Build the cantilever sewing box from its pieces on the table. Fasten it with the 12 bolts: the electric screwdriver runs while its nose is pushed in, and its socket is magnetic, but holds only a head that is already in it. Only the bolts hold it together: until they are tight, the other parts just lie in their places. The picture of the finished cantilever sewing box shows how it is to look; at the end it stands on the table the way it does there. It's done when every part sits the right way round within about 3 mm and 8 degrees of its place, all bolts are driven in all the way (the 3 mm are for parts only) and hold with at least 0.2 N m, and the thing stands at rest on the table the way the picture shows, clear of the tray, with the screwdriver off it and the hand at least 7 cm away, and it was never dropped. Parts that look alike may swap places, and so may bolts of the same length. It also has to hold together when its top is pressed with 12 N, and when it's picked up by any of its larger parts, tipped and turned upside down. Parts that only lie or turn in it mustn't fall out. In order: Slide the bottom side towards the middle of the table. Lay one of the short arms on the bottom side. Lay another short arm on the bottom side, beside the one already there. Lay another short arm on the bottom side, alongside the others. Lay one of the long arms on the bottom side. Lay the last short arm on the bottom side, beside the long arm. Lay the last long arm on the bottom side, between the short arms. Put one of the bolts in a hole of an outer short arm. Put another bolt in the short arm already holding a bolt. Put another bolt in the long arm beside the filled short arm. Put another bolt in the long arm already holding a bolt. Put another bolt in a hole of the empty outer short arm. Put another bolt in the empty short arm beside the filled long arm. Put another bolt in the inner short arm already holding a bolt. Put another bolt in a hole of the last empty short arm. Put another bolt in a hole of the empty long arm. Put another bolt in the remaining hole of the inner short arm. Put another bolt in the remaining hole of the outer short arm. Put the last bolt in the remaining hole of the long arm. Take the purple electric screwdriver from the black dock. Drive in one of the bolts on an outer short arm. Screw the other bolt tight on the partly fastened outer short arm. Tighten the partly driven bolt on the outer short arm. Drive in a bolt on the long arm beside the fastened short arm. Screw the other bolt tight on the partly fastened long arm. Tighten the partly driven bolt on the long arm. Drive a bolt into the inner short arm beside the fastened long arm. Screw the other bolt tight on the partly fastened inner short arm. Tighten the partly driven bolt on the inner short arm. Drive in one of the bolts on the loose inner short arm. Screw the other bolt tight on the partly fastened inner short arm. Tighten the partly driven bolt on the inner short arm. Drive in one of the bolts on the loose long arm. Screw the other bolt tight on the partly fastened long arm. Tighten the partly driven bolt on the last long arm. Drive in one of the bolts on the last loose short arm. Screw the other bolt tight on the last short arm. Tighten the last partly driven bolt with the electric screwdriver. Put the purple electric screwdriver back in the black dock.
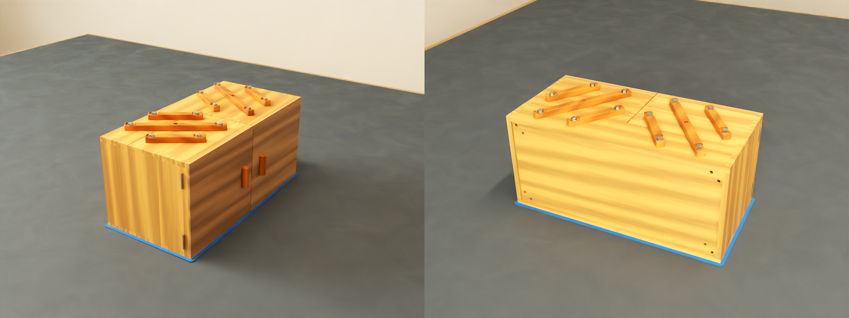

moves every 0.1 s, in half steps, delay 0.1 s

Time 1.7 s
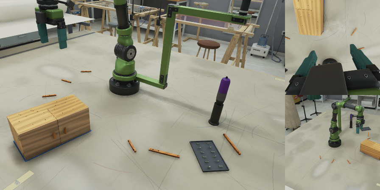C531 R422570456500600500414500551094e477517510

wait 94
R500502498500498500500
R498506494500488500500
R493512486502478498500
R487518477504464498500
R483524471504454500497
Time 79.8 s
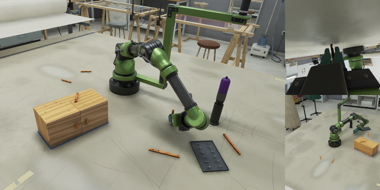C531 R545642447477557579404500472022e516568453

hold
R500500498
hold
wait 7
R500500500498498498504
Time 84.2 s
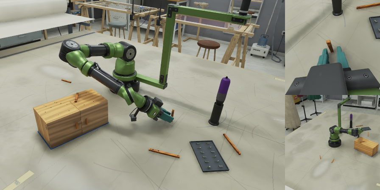C531 R543641447579557523528500404025e433578465

R500500502500500500495
hold
R502500504
R502500502500500500495
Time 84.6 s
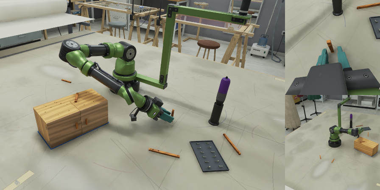C531 R543641447579557523528500404024e433578465

hold
R500500500500500500497
R500500500500500500495
R500500500500500500495
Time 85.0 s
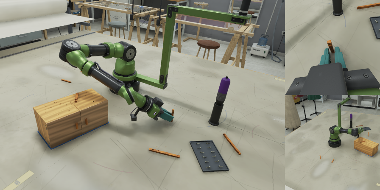C531 R543641448579557523528500404016e433578465

R500500500500500500496
R500500500500500500497
hold
R500500500500500500497
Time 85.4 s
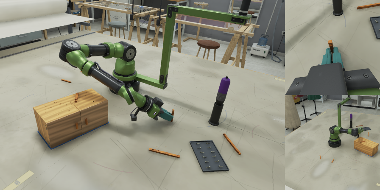C531 R543641448579557523528500404008e433578465

hold
hold
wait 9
R500496500
R496482500500500502500
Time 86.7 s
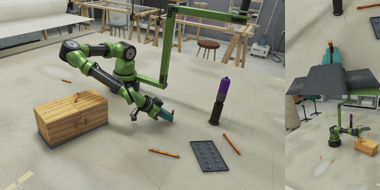C531 R543641448579557523528500404008e433578465

R488464503498502504500
R474444501497504510500
R462430498497504514500
R452428496497506518500
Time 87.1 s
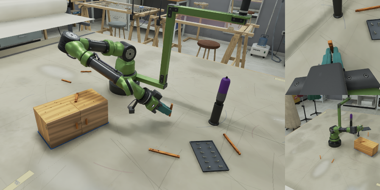C531 R539632448576562520526500403008e432570469

R446432497495506520500e493424564
R444432495495506522500
R442432493495506522500
R437432489495508524500
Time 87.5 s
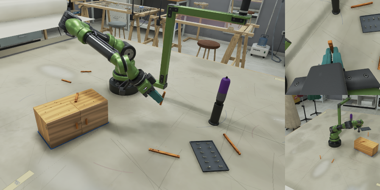C531 R528617447566573514521500402008e431553482

R435432487495508524500
R433436485495508526500
R431442485495508528500
R429450490497508528500
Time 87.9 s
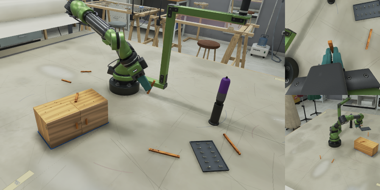C531 R514603444552585508515499401008e435540497

R427458492498508530500
R427468488498510532500
R427478484498510534500
R427486486498510534500
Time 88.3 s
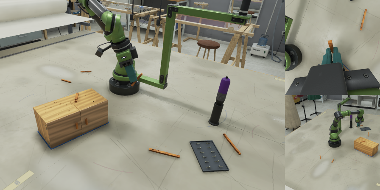C531 R499595442532595503508500400008e441531507

R425492488498510534500
R425496486498510536500
R425500484500510536500
R421502484500510534500
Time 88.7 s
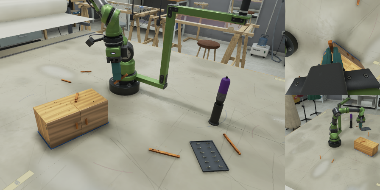C531 R483593439507600500501500400008e450525511

R417506484500510532500
R415512486502510532500
R419514486502510532500
R421514484502510532500e511500477
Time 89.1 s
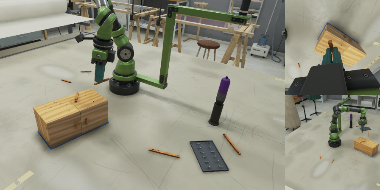C531 R465595436483599501493500400008e457522510

R423514484504508530500
R421520484503508528500
R419524484503508528500
R417526486503508528500
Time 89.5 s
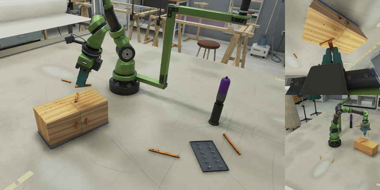C531 R448599433463593505487500401008e458523504

R421530488503508526500
R429540488503508524500
R443548491503506520500
R466548496501504512500e473524471
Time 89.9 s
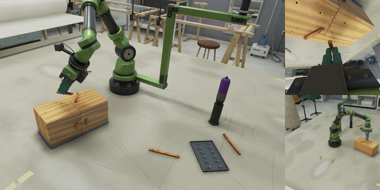C531 R431608430446583511480500402008e453528494

R486538499
R496520498500500502500
hold
hold
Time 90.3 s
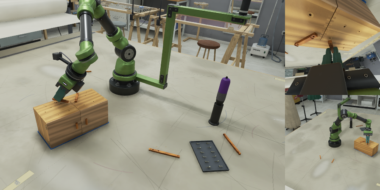C531 R429613430444582512479500402008e450531491

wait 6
R502502500
R504504498500498500500
R504504498
R502504498
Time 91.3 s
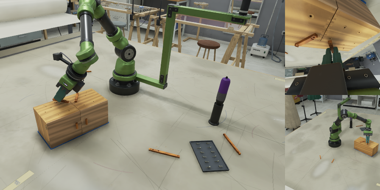C531 R429613429444582512480500402008e450531491

hold
R500502500
R500502500
hold
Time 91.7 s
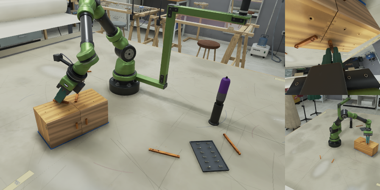C531 R430614429444582511480500402008e450531491

R502502500
R502502498
R500504498
hold
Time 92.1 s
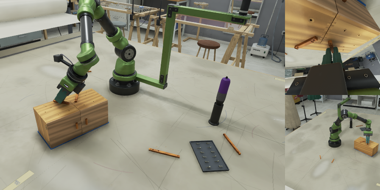C531 R430615429444582511480500402008e450531490

hold
R500502500
hold
R500502502
R500502502
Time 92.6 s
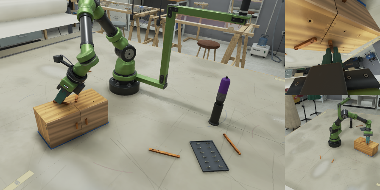C531 R430615429444582511480500402008e450532490

hold
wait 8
R498502500
R496502502
hold
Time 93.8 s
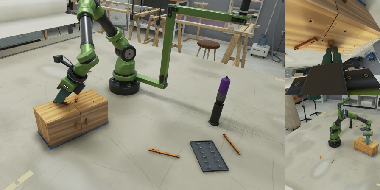C531 R430615429444582511480500402008e450532490

R496502500
hold
R498502500
hold
R498504500
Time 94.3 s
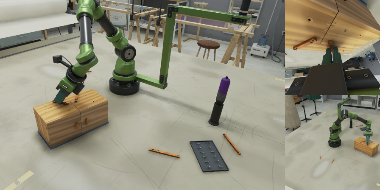C531 R429616429444582511480500402008e449532490

hold
hold
R500504500
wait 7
R498500500500500500511
hold
hold
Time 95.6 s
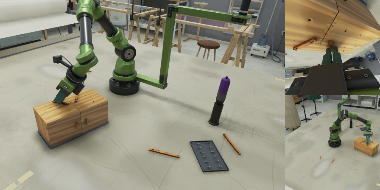C531 R429616429444582511480500402010e449532490

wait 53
R500498500
R500488504500502500500
R500474508500506500505
R497468524498520496500
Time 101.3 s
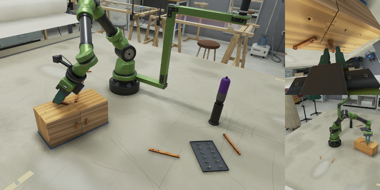C531 R429615430444582512480500402019e450531491

R494474542498536494509
R491484553498546492500e495494520
R491496555498552492511
R493504556496552492500
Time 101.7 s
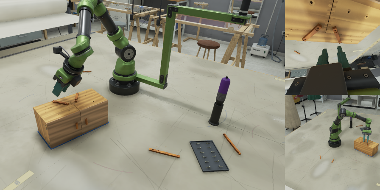C531 R428609437451584522458500409028e451529495

R493506558494552492504
R493506558494552492500
R495506554494552492504
R495506552494552494500e490498531
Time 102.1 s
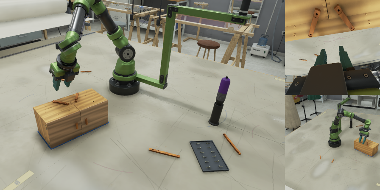C531 R426610449467588535427500432036e450528500

R493508552494552496505
R493510552492552496500
R493510550492552496504
R493508550492552496500e516486531
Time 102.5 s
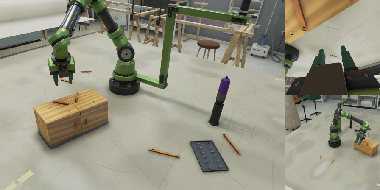C531 R425612461485591539406500465045e449527507

R493508552490550499504e531480524
R495506552490550501500e541478518
R495504550490552501505e543480512
R493504550490552501500e542482508
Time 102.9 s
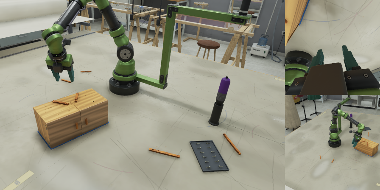C531 R423614472501594535400500502053e454523512

R493506552492552502504e538484506
R493506550492552502500e534488504
R491506551492552504504
R488506549492550504500e528492505
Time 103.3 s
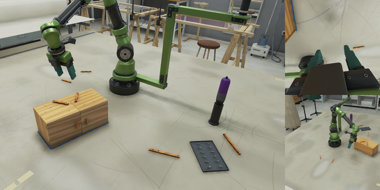C531 R422615483512596526409500540062e463520514

R488506549492552504504
R490506547492552506500
R490506547494552508505
R490506547494550508500
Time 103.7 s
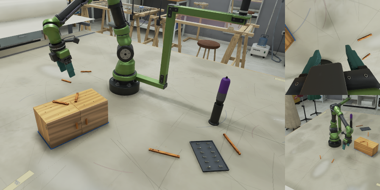C531 R419616493516598514431500572070e468518516

R488506547496550508504e516496501
R486508549496552508500
R486506549496552508504
R487506553498552508500
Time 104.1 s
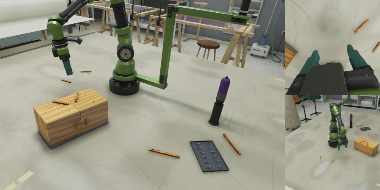C531 R417618503513599505462500593079e471517517

R485504553499550510505
R483504553501550510500
R483504553501552510504
R485506553501550510500
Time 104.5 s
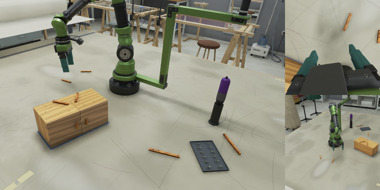C531 R413619514507600500500500600088e473517519

R489504551503548510500
R492504542502540508500
R493502528502528504500
R495502514502516502500
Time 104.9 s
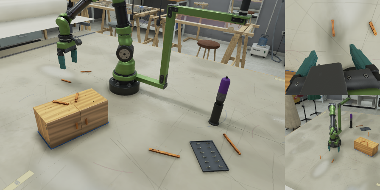C531 R411620525501600499534501594092e473517520

hold
hold
hold
hold
hold
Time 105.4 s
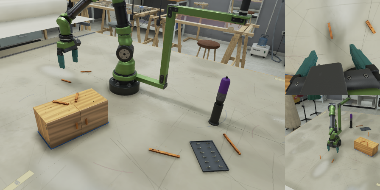C531 R410620527500600500541500591092e473517521

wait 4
R500500502500500498495
R498506502496500492500
R494514502491500484500
R490526503486500471500e420522494
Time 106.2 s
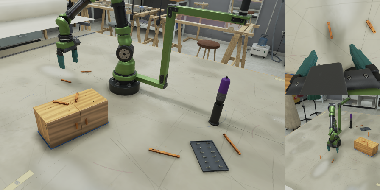C531 R410621527504600498541500591092e471517521

R488536505482500461495e391536487
R486542505482500457500e379552486
R486544507480500455495e379566490
R488552507482500459500e385576490
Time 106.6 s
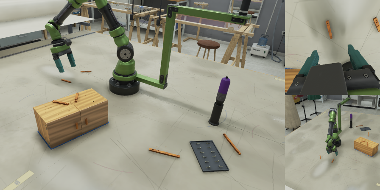C531 R407629528532594486541500591077e451524519

R492558506484500465495e401580489
R494554504491500478500
R494542502495500490495e458544492
R496524500
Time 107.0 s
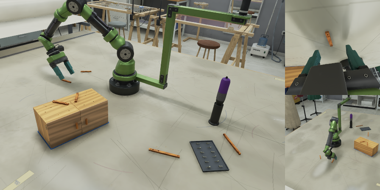C531 R405640529551583477541500591067e430540517

R498508500500500500495
R498500502500500500500
R500500500500500500495
R500500500
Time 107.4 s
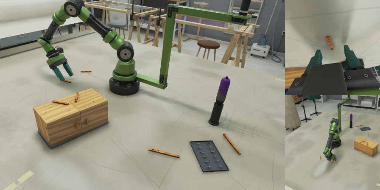C531 R405642529552582476541500591057e427543517

R500500500500500500495
hold
R500500500500500500495
R500502500
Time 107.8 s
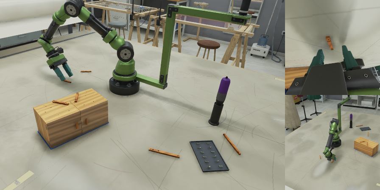C531 R405642529552582476541500591047e427543517

R500506498500500500495
R500510498
R498510498500500500495
R498510498
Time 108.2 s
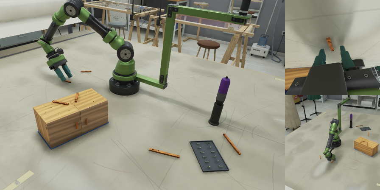C531 R405643529552582476541500591037e427544516

R498510498500500500495
R500510500
R500508500500500500495
hold
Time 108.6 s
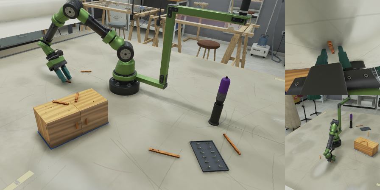C531 R405645529552582476541500591027e426545516

R500504498500500500495
hold
R500506498500500502495
hold
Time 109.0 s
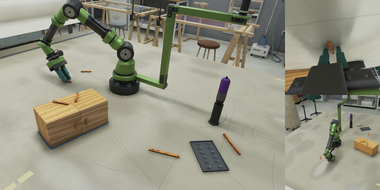C531 R405645529552582477541500591019e425545516

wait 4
R500502498
R498496498
hold
R500498500
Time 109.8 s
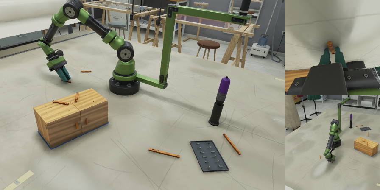C531 R404645529552582477541500591018e426545516

R502500502500500500495
hold
R500500500
hold
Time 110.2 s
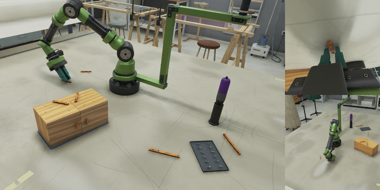C531 R405645529552582477541500591018e426545516

hold
R500500500500498500496
hold
R500500500500500500497
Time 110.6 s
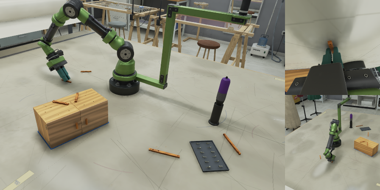C531 R405645529552582477540500591008e426545516

hold
hold
hold
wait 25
R500496500
